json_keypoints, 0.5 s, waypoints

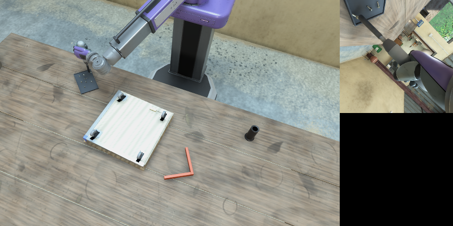R 472 -435 161, -90 -44 -4, 44 -88 -17, 0, tips 35 66 101, 19 32 74, 6 29 74, -8 26 69, -20 27 70. Base. Camera 1275 283 1107, -51 -14 -85, -35 94 5
{"arm": {"points": [580.1, -382.9, 166.2, 467.9, -426.3, 162.9, 476.6, -444.0, 159.4], "thumb": [35.2, 65.8, 100.6], "index": [18.6, 32.1, 74.4], "middle": [5.6, 29.1, 73.7], "ring": [-8.4, 25.9, 68.6], "little": [-19.7, 27.1, 70.4]}, "base": [0.0, 0.0, 0.000]}

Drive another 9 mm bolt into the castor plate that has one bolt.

{"arm": {"points": [577.6, -380.2, 166.1, 465.2, -423.5, 162.3, 474.1, -441.4, 158.8], "thumb": [34.1, 68.2, 100.1], "index": [19.1, 31.8, 73.0], "middle": [5.4, 29.0, 74.3], "ring": [-8.7, 28.0, 51.7], "little": [-17.4, 26.3, 50.4]}}
